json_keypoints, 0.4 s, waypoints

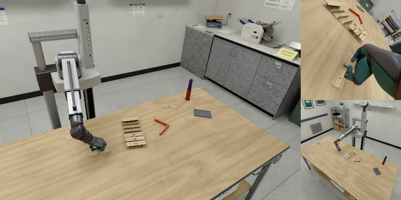R 659 -16 789, -1 -3 -100, 19 98 -3, 2, tips 18 32 104, 18 63 105, 6 36 87, -9 31 78, -18 32 70. Base. Camera 1597 -279 1815, -69 47 -55, 53 85 6
{"arm": {"points": [659.5, -11.6, 908.8, 656.8, -26.5, 789.2, 661.0, -4.9, 788.4], "thumb": [17.6, 32.4, 104.2], "index": [18.2, 62.9, 104.6], "middle": [6.0, 36.0, 86.8], "ring": [-8.6, 31.2, 78.0], "little": [-17.8, 32.2, 70.3]}, "base": [0.0, 0.0, 0.000]}

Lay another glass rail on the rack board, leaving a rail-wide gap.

{"arm": {"points": [660.4, -10.5, 881.8, 657.7, -25.3, 762.2, 661.8, -3.8, 761.4], "thumb": [17.6, 32.5, 104.2], "index": [18.0, 62.6, 105.0], "middle": [5.8, 36.3, 86.3], "ring": [-8.6, 31.2, 78.2], "little": [-17.8, 31.9, 70.6]}, "base": [0.0, -0.1, 0.000]}
